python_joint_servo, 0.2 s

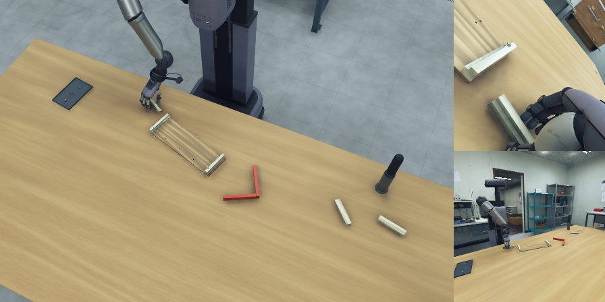R joints 124 13 32 120 57 53 -44, 465 -63 17, 1 1 -100, 94 -33 0, 29, tips 13 18 105, 18 60 105, 3 60 105, -11 61 102. Torso joints 683. Base. Camera 1410 733 1552, -48 -23 -85, -43 90 -1
arm.servo_j([2.158, 0.234, 0.559, 2.094, 0.996, 0.932, -0.767])
arm.gripper.move(0.029)
arm.move_thumb(0.013, 0.018, 0.105)
arm.move_index(0.018, 0.060, 0.105)
arm.move_middle(0.003, 0.060, 0.105)
arm.move_ring(-0.011, 0.061, 0.102)
torso.move(0.683)
base.move(0.000, 0.000, 0.000)

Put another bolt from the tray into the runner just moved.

arm.servo_j([2.203, 0.246, 0.566, 2.111, 1.037, 0.925, -0.801])
arm.move_thumb(0.013, 0.017, 0.105)
arm.move_ring(-0.010, 0.060, 0.102)
